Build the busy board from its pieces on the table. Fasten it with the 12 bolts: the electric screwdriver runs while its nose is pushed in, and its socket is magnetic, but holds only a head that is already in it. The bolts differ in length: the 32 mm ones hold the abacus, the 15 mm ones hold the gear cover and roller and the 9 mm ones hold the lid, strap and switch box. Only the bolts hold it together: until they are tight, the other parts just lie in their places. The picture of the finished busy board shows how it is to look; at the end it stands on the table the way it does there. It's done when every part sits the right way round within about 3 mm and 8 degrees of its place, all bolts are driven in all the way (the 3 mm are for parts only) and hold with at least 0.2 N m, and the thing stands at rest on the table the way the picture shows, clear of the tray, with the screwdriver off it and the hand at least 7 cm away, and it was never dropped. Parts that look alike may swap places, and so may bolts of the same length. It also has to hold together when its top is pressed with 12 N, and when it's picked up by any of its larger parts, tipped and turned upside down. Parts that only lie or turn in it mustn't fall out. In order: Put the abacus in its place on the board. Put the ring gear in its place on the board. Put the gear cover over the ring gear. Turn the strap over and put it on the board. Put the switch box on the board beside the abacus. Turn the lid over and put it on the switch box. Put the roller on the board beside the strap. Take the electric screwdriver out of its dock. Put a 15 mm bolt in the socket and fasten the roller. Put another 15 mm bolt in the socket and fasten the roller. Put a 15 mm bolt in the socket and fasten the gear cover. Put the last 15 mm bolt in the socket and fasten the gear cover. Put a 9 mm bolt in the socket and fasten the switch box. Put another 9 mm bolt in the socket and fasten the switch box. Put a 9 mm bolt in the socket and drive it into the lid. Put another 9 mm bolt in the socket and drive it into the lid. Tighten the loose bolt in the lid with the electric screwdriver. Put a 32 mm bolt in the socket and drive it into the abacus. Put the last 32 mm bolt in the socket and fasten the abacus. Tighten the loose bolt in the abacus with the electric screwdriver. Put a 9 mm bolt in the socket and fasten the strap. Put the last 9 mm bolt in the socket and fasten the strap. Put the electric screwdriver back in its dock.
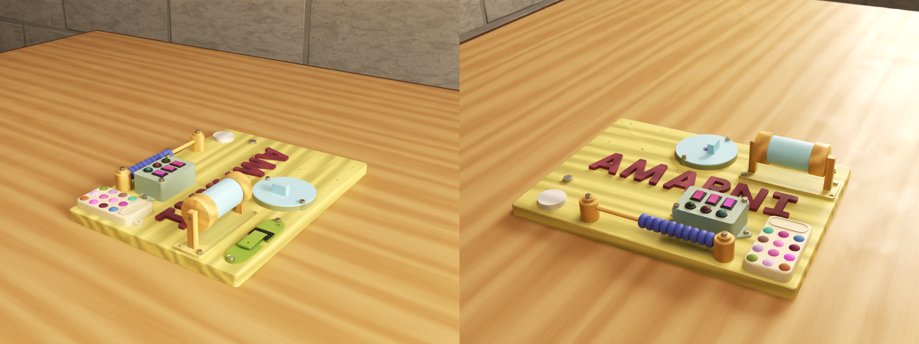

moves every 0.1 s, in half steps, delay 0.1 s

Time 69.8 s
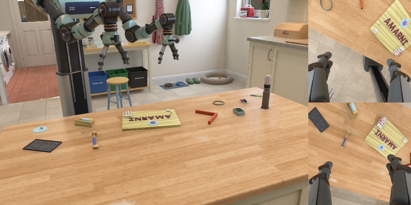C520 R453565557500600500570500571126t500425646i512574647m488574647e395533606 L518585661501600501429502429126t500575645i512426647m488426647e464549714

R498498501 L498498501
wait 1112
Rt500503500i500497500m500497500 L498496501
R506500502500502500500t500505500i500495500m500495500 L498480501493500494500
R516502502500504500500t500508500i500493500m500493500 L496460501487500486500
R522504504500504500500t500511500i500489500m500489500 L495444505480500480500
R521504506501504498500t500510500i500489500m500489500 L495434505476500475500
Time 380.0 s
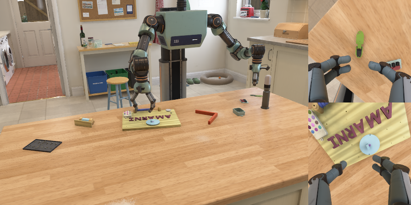C520 R483630579501600500595499469061t500460645i512538647m488538647e472589657 L663639689501600501462502407036t500527629i512474631m488474631e655596766

hold
hold
L501502502
L501512502
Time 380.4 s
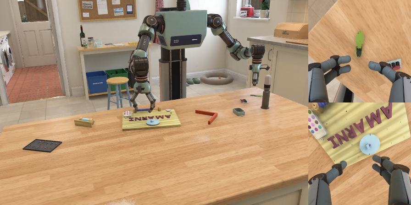C520 R483630579501600500595499469061t500460645i512538647m488538647e472589657 L663638689501600501462502407036t500527629i512474631m488474631e655596766

L499524502
L501534502
L501536504
L501530504
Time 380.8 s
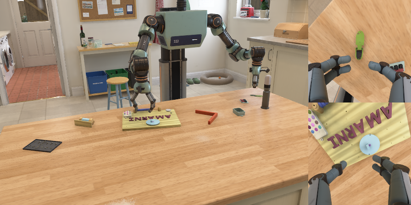C520 R483630579501600500595499469061t500460645i512538647m488538647e472589657 L663644689501600502462502407036t500527629i512474631m488474631e653598767

L501520502500502500500
hold
L500500500
L499498502
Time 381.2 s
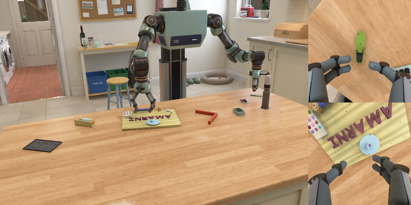C520 R483630579501600500595499469061t500460645i512538647m488538647e472589657 L664648689501600502461502408036t500527629i512474631m488474631e650600767

hold
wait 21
L499508502
L499520502498500499500
L499530502
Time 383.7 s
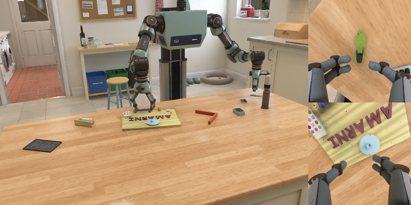C520 R483630579501600500595499469061t500460645i512538647m488538647e472589657 L664649689501600502461502408036t500527629i512474631m488474631e650601767

L502534501499502498500
L502532501
L499524502
L499514502
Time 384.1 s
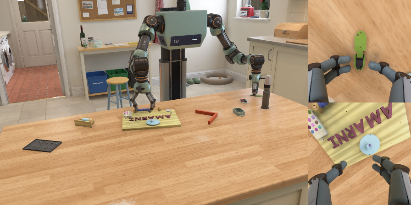C520 R483630579501600500595499469061t500460645i512538647m488538647e472589657 L664656689502600501461501408036t500527629i512474631m488474631e646603767

hold
L499498502
hold
hold
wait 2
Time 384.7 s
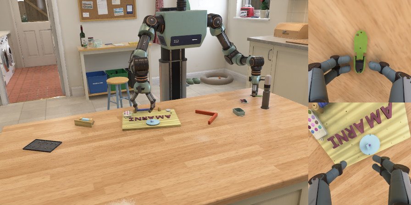C520 R483630579501600500595499469061t500460645i512538647m488538647e472589657 L664658689502600501461501408036t500527629i512474631m488474631e645604767

hold
L499500502
L499502502
L499504502
L499504502
L499498502
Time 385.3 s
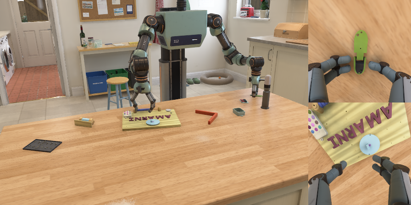C520 R483630579501600500595499469061t500460645i512538647m488538647e472589657 L664659689502600501461501408036t500527629i512474631m488474630e645604767

hold
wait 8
L499496502t500496500i500502500m500501500
L499494502t500488500i500510500m500510500
Lt500497500i500501500m500501500
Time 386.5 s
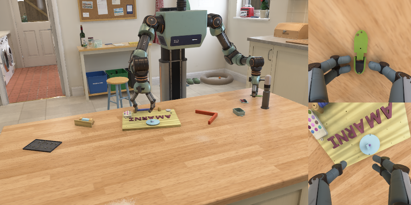C520 R483630579501600500595499469061t500460645i512538647m488538647e472589657 L664659689502600501461501408036t500527629i512474631m488474630e645604767

Lt500498499i500501499m500502499
Lt500498499i500501499m500501499
Lt500497499i500503499
Lt500497499
